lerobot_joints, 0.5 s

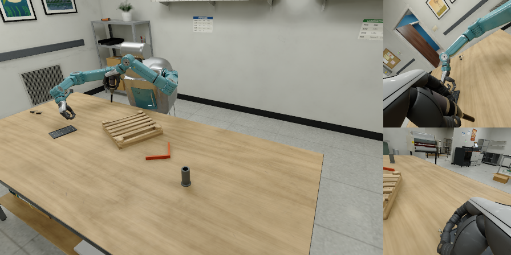R joints 105 56 -87 78 120 -51 2, 656 -251 68, -19 52 -83, 94 33 -1, 0, tips 18 39 106, 20 51 108, 6 45 63. L joints 113 26 -55 96 99 -78 2, 529 3 271, 1 -19 -98, -29 94 -18, 25, tips 15 -24 123, 24 -62 124, 6 -65 125. Torso joints 109. Base. Camera 1680 975 761, -82 -31 -49, -34 94 -2
{"right_j1.pos": 105.3, "right_j2.pos": 56.2, "right_j3.pos": -87.2, "right_j4.pos": 78.1, "right_j5.pos": 120.2, "right_j6.pos": -51.3, "right_j7.pos": 2.2, "right_grip.pos": 0, "right_thumb_x.pos": 18.0, "right_thumb_y.pos": 38.9, "right_thumb_z.pos": 105.8, "right_index_x.pos": 19.5, "right_index_y.pos": 51.4, "right_index_z.pos": 107.7, "right_middle_x.pos": 6.3, "right_middle_y.pos": 44.7, "right_middle_z.pos": 63.0, "left_j1.pos": 112.9, "left_j2.pos": 25.5, "left_j3.pos": -55.1, "left_j4.pos": 95.8, "left_j5.pos": 99.5, "left_j6.pos": -78.1, "left_j7.pos": 1.8, "left_grip.pos": 26, "left_thumb_x.pos": 14.6, "left_thumb_y.pos": -23.9, "left_thumb_z.pos": 123.2, "left_index_x.pos": 23.7, "left_index_y.pos": -62.4, "left_index_z.pos": 124.4, "left_middle_x.pos": 5.9, "left_middle_y.pos": -65.2, "left_middle_z.pos": 124.9, "t1.pos": 109.0, "forward.pos": 0.0, "left.pos": 0.0, "turn_left.pos": 0.0}

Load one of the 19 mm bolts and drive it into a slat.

{"right_j1.pos": 95.5, "right_j2.pos": 69.4, "right_j3.pos": -80.6, "right_j4.pos": 95.9, "right_j5.pos": 136.7, "right_j6.pos": -47.4, "right_j7.pos": 7.1, "right_grip.pos": 0, "right_thumb_x.pos": 18.7, "right_thumb_y.pos": 42.9, "right_thumb_z.pos": 103.8, "right_index_x.pos": 19.4, "right_index_y.pos": 48.4, "right_index_z.pos": 105.3, "right_middle_x.pos": 6.3, "right_middle_y.pos": 44.8, "right_middle_z.pos": 63.0, "left_j1.pos": 109.1, "left_j2.pos": 11.1, "left_j3.pos": -53.9, "left_j4.pos": 91.5, "left_j5.pos": 99.4, "left_j6.pos": -70.8, "left_j7.pos": -9.9, "left_grip.pos": 10, "left_thumb_x.pos": 16.7, "left_thumb_y.pos": -54.9, "left_thumb_z.pos": 112.2, "left_index_x.pos": 21.2, "left_index_y.pos": -47.5, "left_index_z.pos": 118.5, "left_middle_x.pos": 5.2, "left_middle_y.pos": -45.2, "left_middle_z.pos": 114.9, "t1.pos": 109.3, "forward.pos": 0.0, "left.pos": 0.0, "turn_left.pos": 0.0}
